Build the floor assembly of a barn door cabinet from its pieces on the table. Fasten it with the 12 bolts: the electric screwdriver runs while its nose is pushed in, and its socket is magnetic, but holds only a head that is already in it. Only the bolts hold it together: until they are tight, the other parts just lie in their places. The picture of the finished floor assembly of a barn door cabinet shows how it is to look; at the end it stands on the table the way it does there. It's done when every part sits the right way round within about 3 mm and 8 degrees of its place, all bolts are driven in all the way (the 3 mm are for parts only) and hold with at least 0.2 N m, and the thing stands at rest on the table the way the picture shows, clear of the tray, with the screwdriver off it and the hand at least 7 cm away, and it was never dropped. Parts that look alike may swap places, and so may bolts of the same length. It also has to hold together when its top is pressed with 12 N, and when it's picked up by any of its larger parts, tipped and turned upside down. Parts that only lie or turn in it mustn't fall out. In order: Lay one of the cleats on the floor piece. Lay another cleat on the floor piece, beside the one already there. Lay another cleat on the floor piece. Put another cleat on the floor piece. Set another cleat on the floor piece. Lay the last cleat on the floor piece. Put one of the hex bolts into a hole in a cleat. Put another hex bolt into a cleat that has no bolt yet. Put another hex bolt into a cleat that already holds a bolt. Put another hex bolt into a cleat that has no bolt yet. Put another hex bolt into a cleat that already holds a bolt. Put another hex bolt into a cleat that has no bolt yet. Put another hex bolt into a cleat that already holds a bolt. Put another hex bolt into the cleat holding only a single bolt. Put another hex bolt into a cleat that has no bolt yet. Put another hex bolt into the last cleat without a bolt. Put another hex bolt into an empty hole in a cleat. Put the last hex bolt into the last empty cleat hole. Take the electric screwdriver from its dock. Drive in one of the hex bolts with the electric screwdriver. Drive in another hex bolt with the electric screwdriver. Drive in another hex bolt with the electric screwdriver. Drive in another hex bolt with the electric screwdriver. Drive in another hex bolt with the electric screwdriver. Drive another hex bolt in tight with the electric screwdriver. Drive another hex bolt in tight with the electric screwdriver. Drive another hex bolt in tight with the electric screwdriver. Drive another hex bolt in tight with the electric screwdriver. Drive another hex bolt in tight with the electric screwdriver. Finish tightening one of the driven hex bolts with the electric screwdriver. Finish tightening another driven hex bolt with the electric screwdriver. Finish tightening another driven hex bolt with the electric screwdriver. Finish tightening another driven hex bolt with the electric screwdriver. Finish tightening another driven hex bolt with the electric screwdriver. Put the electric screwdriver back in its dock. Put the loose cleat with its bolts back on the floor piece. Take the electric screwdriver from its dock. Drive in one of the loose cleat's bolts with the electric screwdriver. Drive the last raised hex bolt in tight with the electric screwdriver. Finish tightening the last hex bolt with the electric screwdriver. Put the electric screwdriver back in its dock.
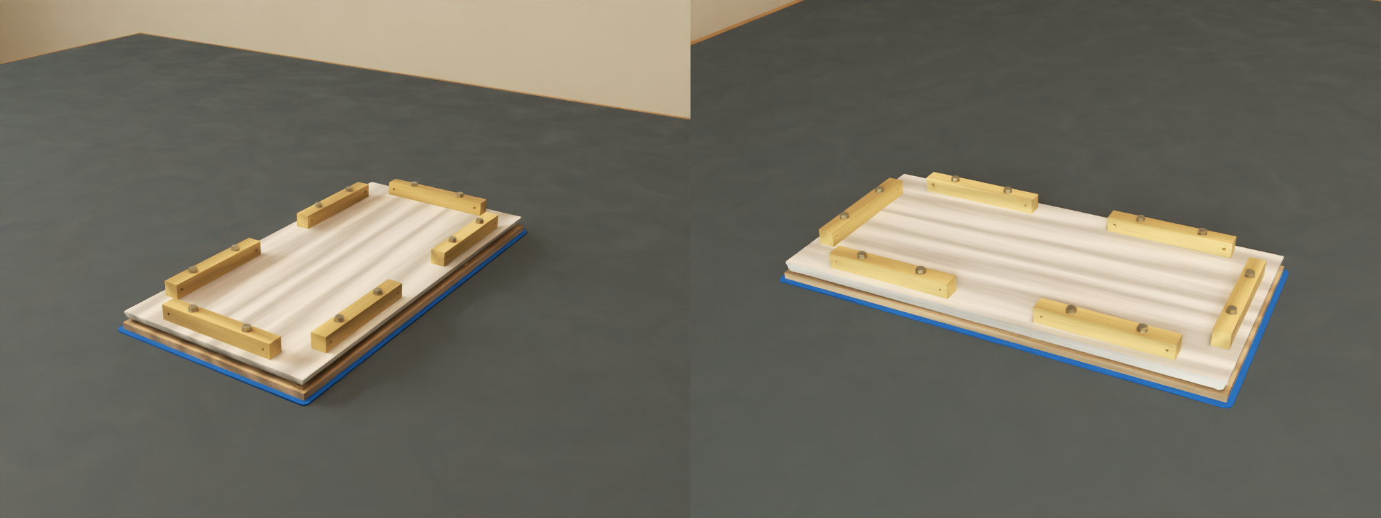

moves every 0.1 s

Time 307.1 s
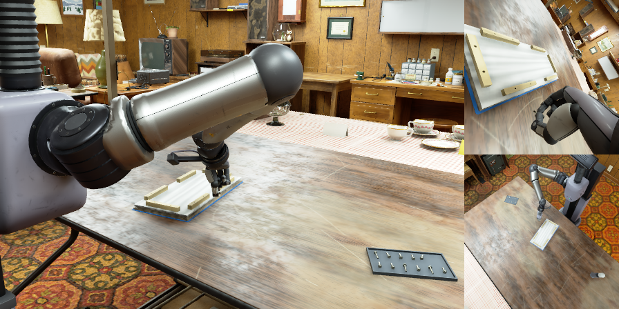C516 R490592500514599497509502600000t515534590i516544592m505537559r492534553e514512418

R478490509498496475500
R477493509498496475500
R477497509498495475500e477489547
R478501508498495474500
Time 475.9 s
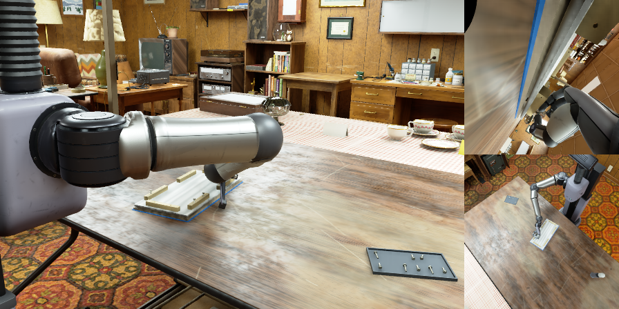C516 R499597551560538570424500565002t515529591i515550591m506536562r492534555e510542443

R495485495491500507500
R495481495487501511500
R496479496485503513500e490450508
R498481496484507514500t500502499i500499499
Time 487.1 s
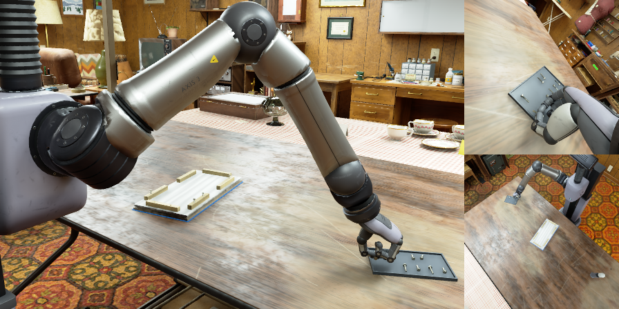C516 R567601443490598515599511493000t515534590i516545591m506537559r492534552e504498425

R480486530487479499500
R476488535487479499500
R472489539488478498500
R470490541488478497500
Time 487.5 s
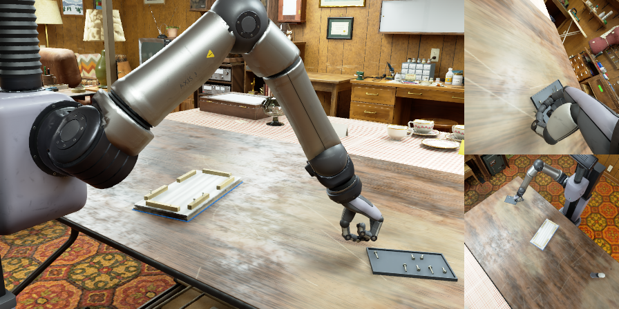C516 R560598453490599499598510514000t515534590i516545591m506537559r492534552e501494426

R468491543489478497500
R466492544489478496500
R465494544490477496500e474493533
R464494544491477495500i500499499
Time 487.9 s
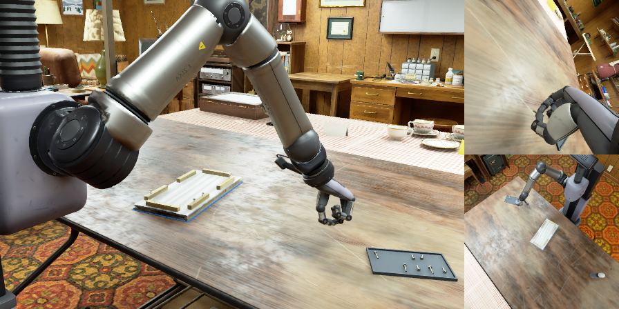C516 R550595466496599485593509536000t515534590i516545591m506537559r492534552e494491435

R464495544492477495500
R465495543492477495500
R466496543493477495500
R467496542494476495500
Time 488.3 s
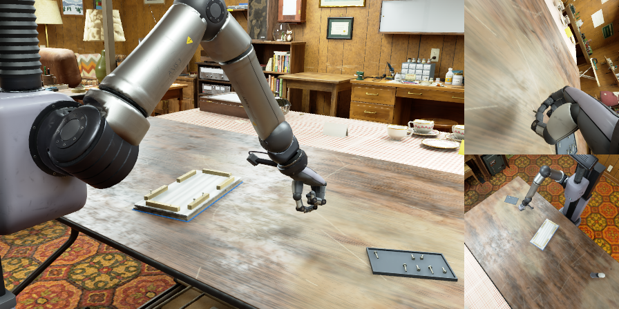C516 R540594479506597477581508557000t515534590i516545591m506537559r492534552e485490445

R466496541494476494500e480499517
R467496541495476494500e485499512
R468496540495476494500
R470496539496476494500
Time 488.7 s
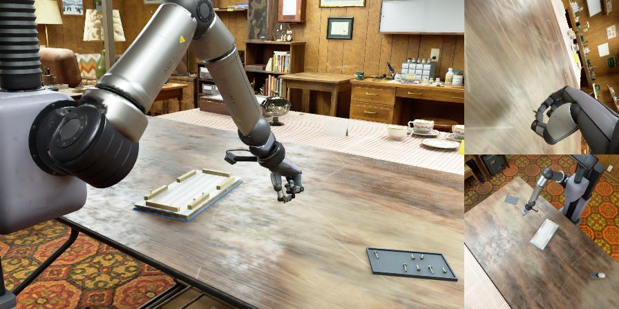C516 R531593492519595475564508576000t515534590i516545591m506537559r492534552e479490450

R471497538497476493500
R472497537497476493500
R474498535498476493500
R474499533498476493500
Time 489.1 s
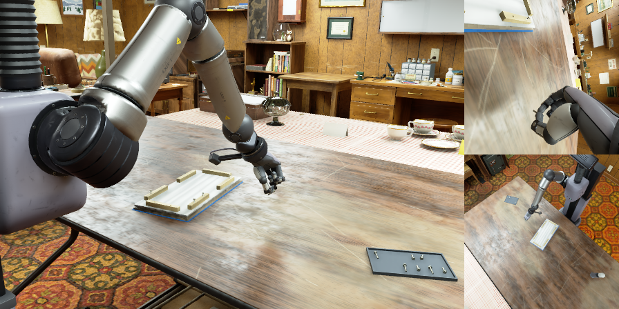C516 R524592502530592477546507589000t515534590i516545591m506537559r492534552e476490453

R474500531499476494500
R475499530499476494500
R476498530499476494500
R476498529500476493500
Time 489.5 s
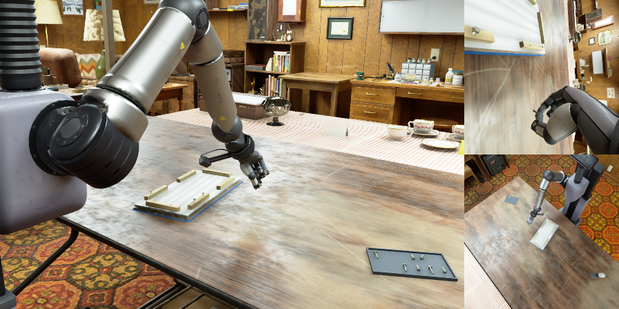C516 R516592513543589486519506598000t515534590i516545591m506537559r492534552e477492454

R477499528500476493500
R478499526501476494500
R480499525501475494500
R480499524502475494500
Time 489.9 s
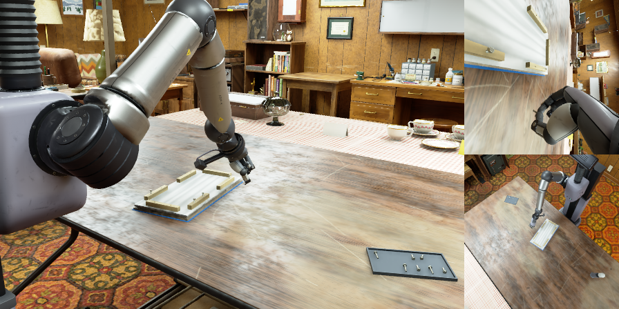C516 R510592522551586499493505600000t515534590i516545591m506537559r492534552e480494454

R481500522502475494500
R481500520502476494500
R482500519502476495500
R482500518503476495500
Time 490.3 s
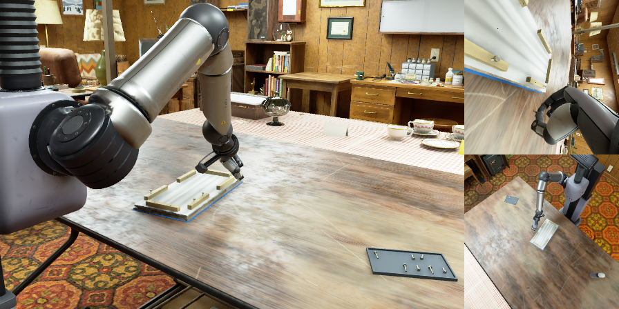C516 R505592529554583514468505595000t515534590i516545591m506537559r492534552e486497452

R483500517503475495500
R485501516503475495500
R487502515504475496500
R488502513504476496500
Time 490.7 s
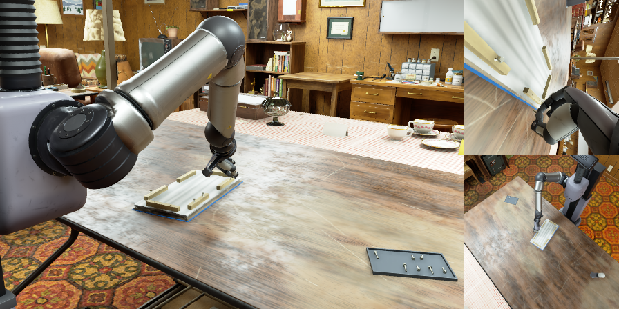C516 R501592534553580529447504585000t515534590i516545591m506537559r492534552e493502450

R489502511504476496500
R489501510505476496500
R490501509505475496500
R492501507505475497500
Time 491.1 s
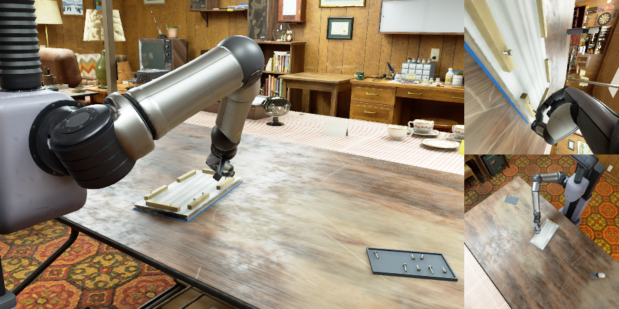C516 R497593539545575548424503565000t515534590i516545591m506537559r492534552e501510447

R493501505505475497500
R495502504505476498500
R495502503505476498500
R497503502505477498500
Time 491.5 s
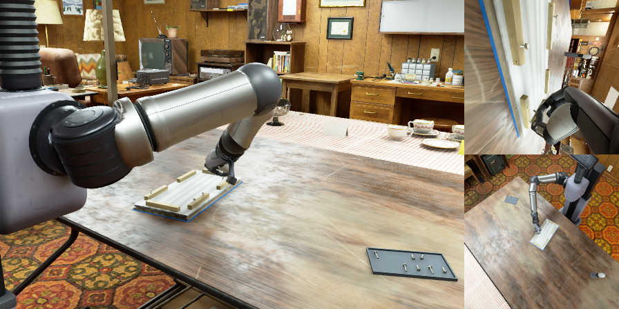C516 R495594540534572561411503546000t515534590i516545591m506537559r492534552e509521442

R498502501505479498500e511530492
R498501501504483499500
R498500501503488500500
R498499501502493500500
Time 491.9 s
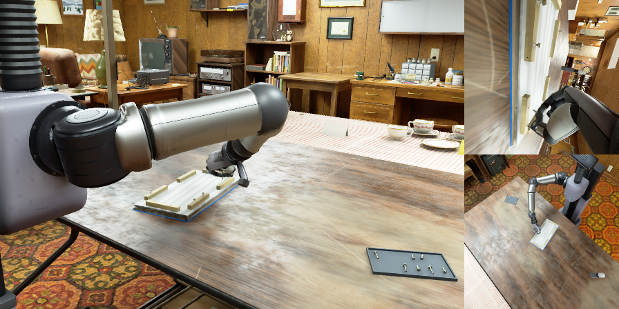C516 R494594541521568570404502527000t515534590i516545591m506537559r492534552e512529440

hold
R499499500
hold
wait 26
R499500500502500499500
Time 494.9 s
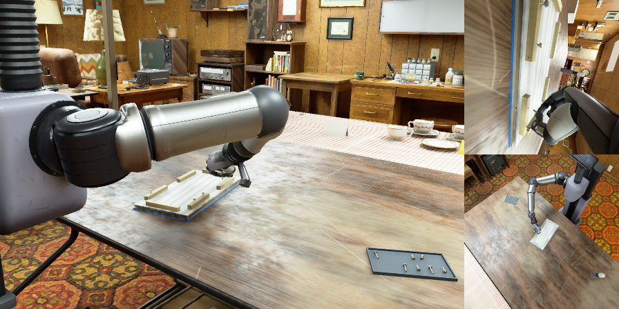C516 R494594541520568571403502525000t515534590i516545591m506537559r492534552e512530440

R498501499508500497500
R498502498515500495500
R498502498520500493500
R497503497523500493500
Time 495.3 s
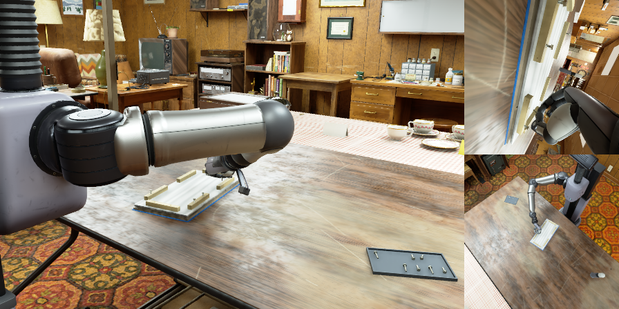C516 R494595541523556580403503525000t515534590i516545591m506537559r492534552e514536436

R497503498524501493500
R499503497522501494500
R501501498516502495500
hold
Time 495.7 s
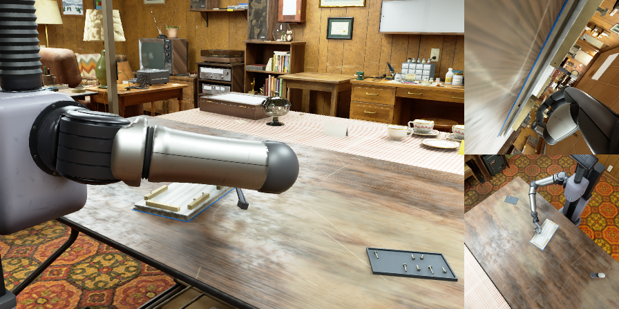C516 R494595541527536590404504527000t515534590i516544591m506537559r492534552e516551428

hold
hold
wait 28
R499500500
R499501500
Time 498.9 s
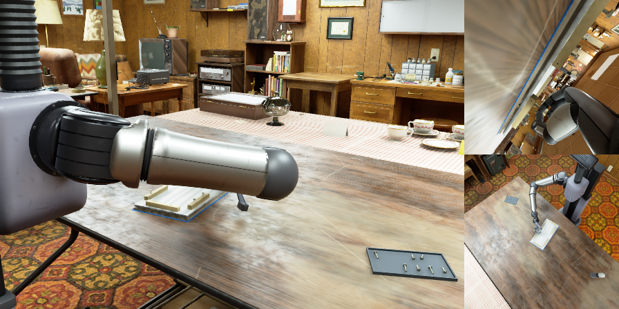C516 R494595541527534590404504528000t515534590i516544591m506537559r492534552e515554427

R499502500e499507499
R499503500
R499503500
R499503500
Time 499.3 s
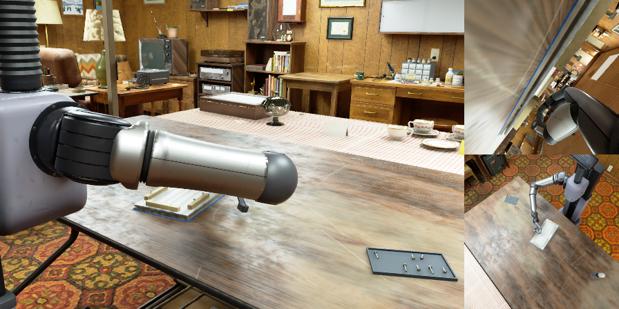C516 R494596541527534590404504528000t515534590i516544591m506537559r492534552e515556426

R499503500
R499503500
R499503500
hold
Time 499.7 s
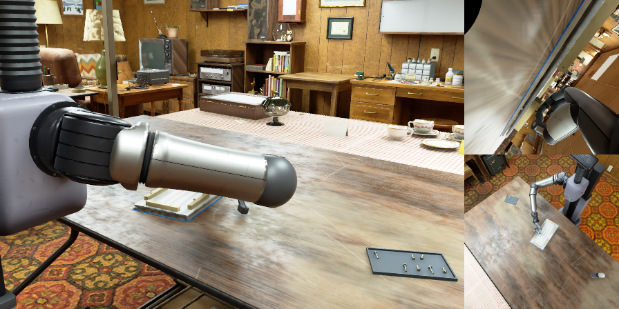C516 R494597541527534590404504528000t515534590i516544591m506536559r492534552e515557426

hold
hold
hold
hold
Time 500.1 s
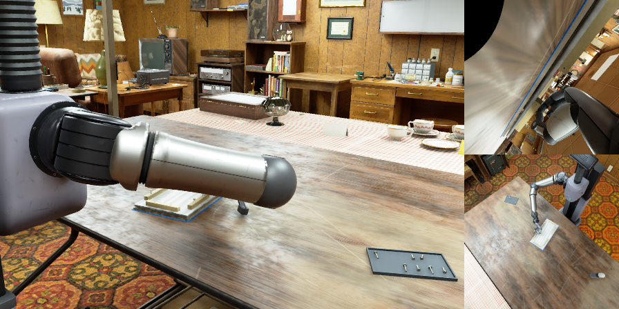C516 R494597541527534590404504528000t515534590i516544591m506536559r492534552e515557426

hold
hold
hold
hold
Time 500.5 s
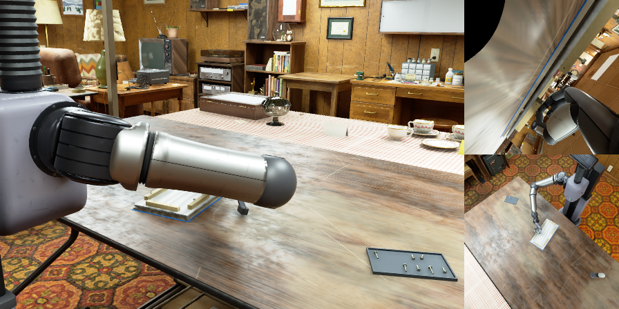C516 R494597541527534590404504528000t515534590i516544591m506536559r492534552e515557426

hold
hold
Rt500499500i500501500
Rt500498500i500502500
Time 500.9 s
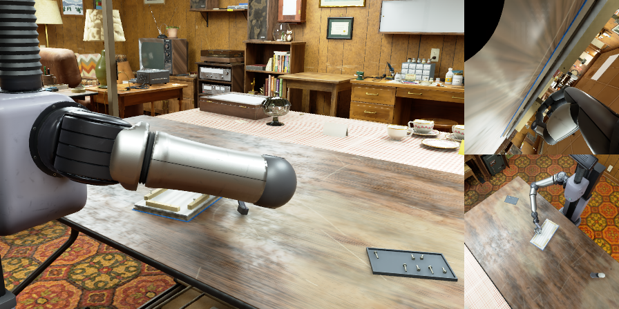C516 R494597541527534590404504528000t515534590i516544591m506536559r492534552e515557426

Rt500496500i500504500
Ri499504500m500500501r500500501
Ri499504501m500500502r500500502
Rt500498501r500500503
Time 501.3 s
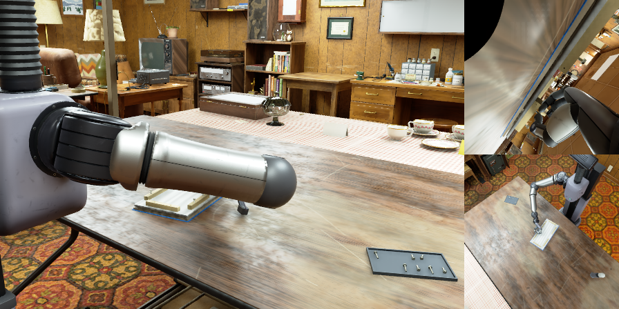C516 R494597541527534590404504528000t515530590i515548591m506536560r492534553e515557426

Rm499500502
hold
hold
hold
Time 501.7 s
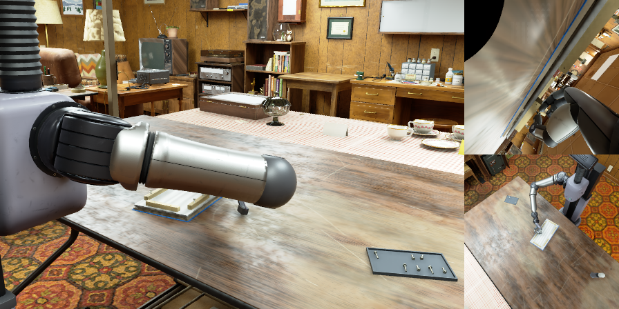C516 R494597541527534590404504528002t515529591i515550592m505536562r492534555e515557426

hold
hold
hold
hold
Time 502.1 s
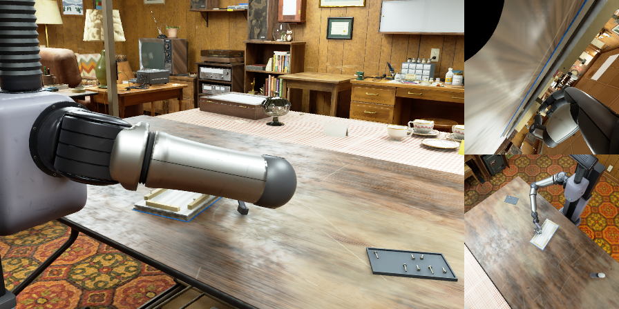C516 R494597541527534590404504528002t515529591i515550592m505536562r492534555e515557426

hold
hold
hold
hold
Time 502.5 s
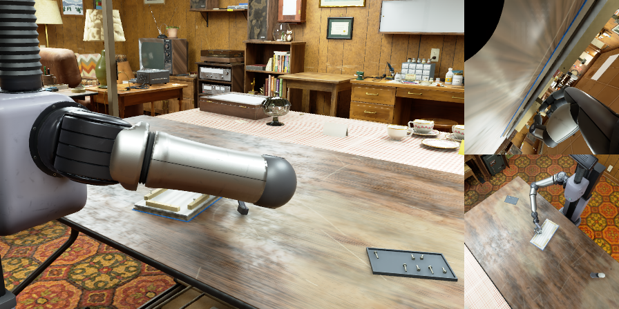C516 R494597541527534590404504528002t515529591i515550592m505536562r492534555e515557426

hold
hold
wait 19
R498498500499500500500
R497496498497499501500
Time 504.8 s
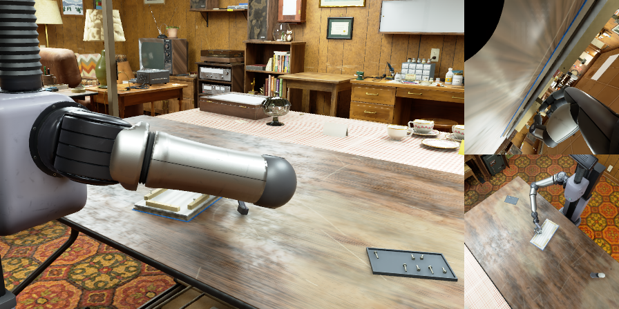C516 R494597541527534590404504528002t515529591i515550592m505536562r492534555e515557426

R496491496494499501500
R496485494489499502500
R496481494485501503500
R498480495483504503500
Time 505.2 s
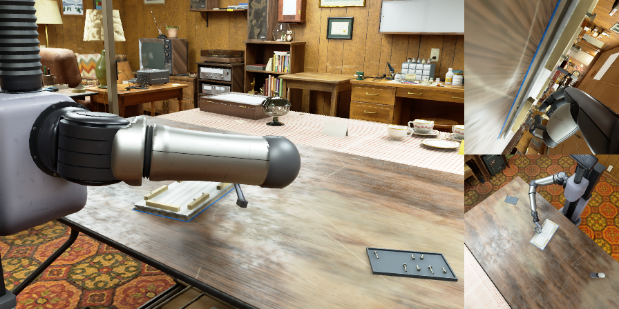C516 R493594540526543587404504526002t515529591i515550592m505536562r492534555e516547428

R499482496483508503500t500502499i500499500
R501486497485514503500t501505498i501496499m500500499r500500499
R502490497488518503500t501507497i501494497m500500497r500500497
R503493497491522502500t500500501i500500501m500500501r500500501
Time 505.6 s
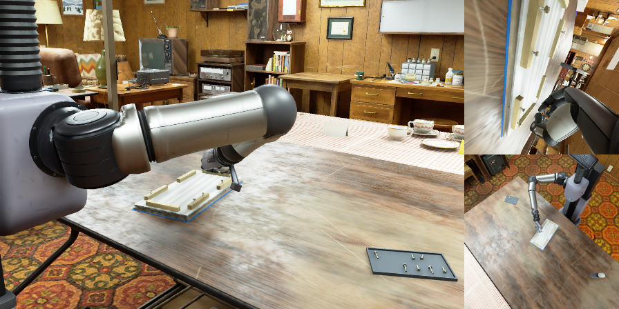C516 R493590538533557575407506537000t515533589i516547591m505536561r492534554e514527434

R504495496493523502500t499497501i499502501
R505495495494524502500m500500502r500500502e470450523
R507496493495525503500i500501500
R508496492495525503500
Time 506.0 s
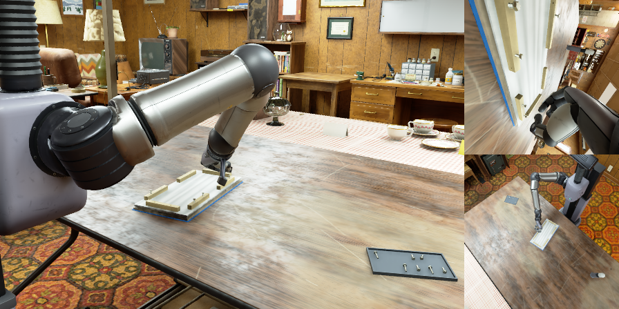C516 R495589536548563561419506558000t514530590i515549592m505536562r492534556e506511441

R510497491495525503500
R511497490495525503500
R512497489495525504500
R513497488496525504500
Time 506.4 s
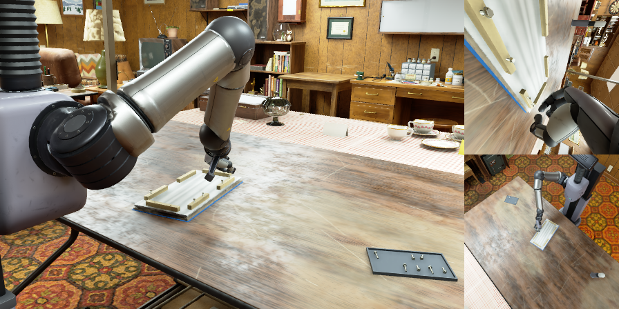C516 R499588532559568543437507577000t514530590i515549592m505536562r492534556e496501446

R514497487496525505500
R515498485496525505500
R517498484497524505500
R518498483497524505500e478487506
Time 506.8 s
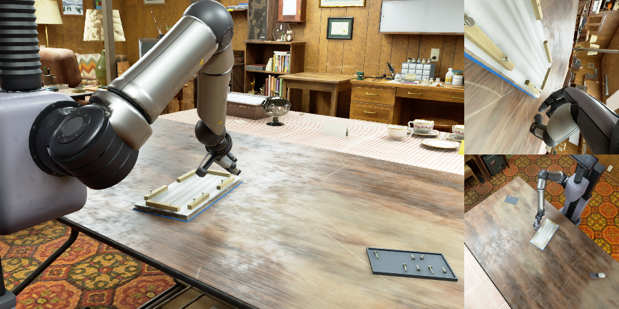C516 R503588527564573523459507591000t514530590i515549592m505536562r492534556e487495449

R519498482498524506500
R520498480498525506500
R521499479498525506500
R523499477498525506500
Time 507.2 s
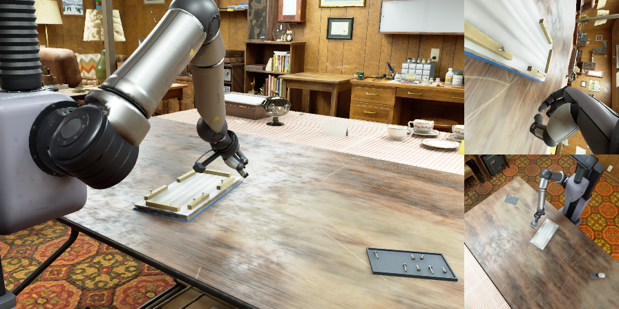C516 R510588521563578505484507598000t514530590i515549592m505536562r492534556e481492451

R524500477499524507500
R526500476500524507500
R526500475500524507500
R527501474501524507500e492497502
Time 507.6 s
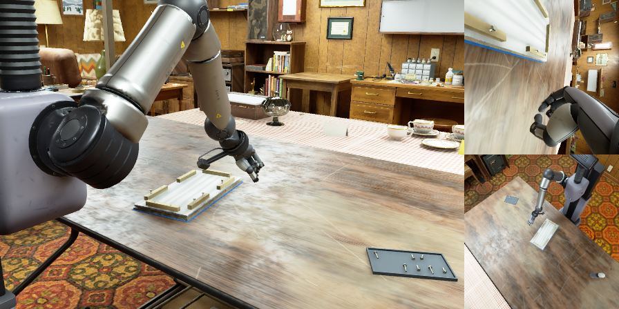C516 R517588513556582488509508599000t514530590i515549592m505536562r492534556e477490452

R528501473501524507500
R530502472502524507500e499500502
R532502471502524507500
R534502468502524507500e503502501
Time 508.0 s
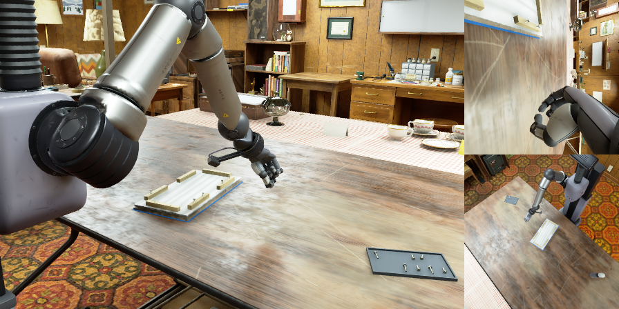C516 R525589505546586478531508595000t514530590i515549592m505536562r492534556e476490453

R535502467503524507500
R535503465503524507500
R536503464504524506500
R537502462505524506500
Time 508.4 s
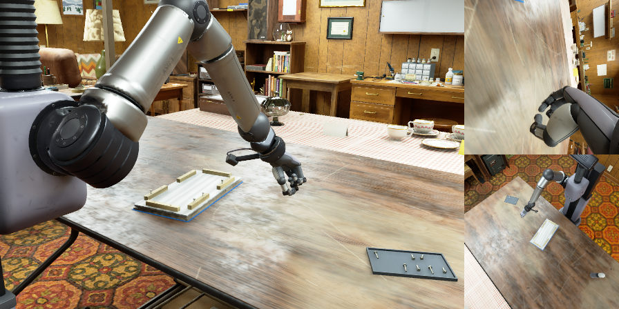C516 R537590493530591470556508582000t514530590i515549592m505536562r492534556e478491452

R538501461505524506500
R540501460506524506500
R541502460506523506500
R542504458507523506500
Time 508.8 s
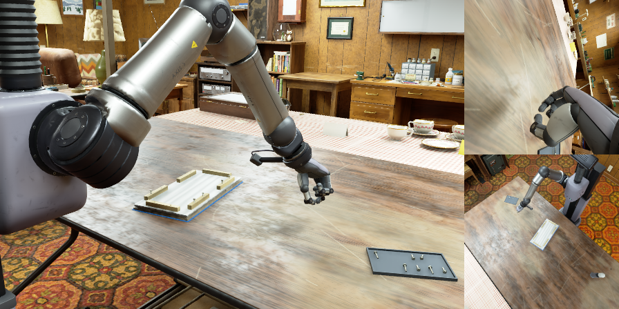C516 R547591482518594470573508568000t514530590i515549592m505536562r492534556e489492444

R542504457508523506500
R543505456508523505500e532513466
R544505456509523505500
R545506455509523504500
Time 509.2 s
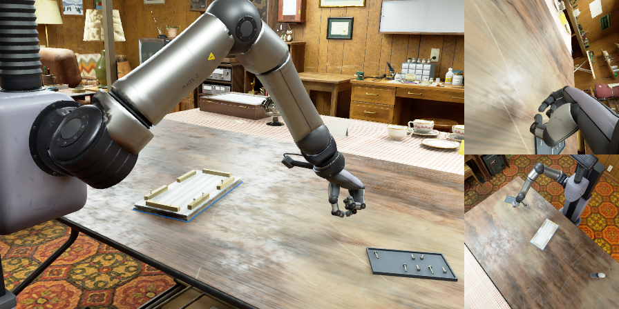C516 R562593468503597476588508546000t514530590i515549592m505536562r492534556e500495432

R546506455510523504500
R545506454510523503500e525522463
R544506454511523502500
R543507455512522502500
